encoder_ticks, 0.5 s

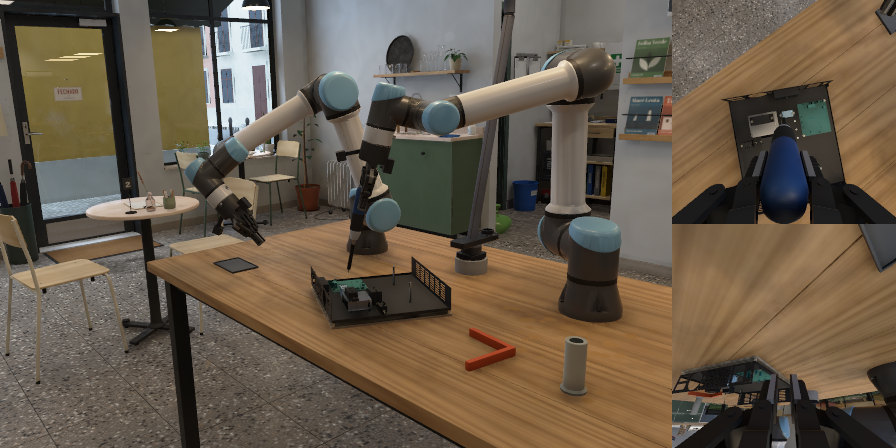R joints -24 19 100 81 73 20, 526 -405 135, -42 50 -76, -77 -64 0, 12. L joints 33 2 101 117 86 -4, 438 -8 290, 17 -19 -97, -61 -79 5, 32. Camera 1422 1109 567, -61 -76 -22, -78 63 -3
1775,2262,3183,2966,2881,2280,12,2427,2070,3202,3385,3030,2007,32

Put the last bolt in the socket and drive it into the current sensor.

1776,2262,3182,2966,2882,2280,12,2356,2061,3234,3305,3061,1929,0
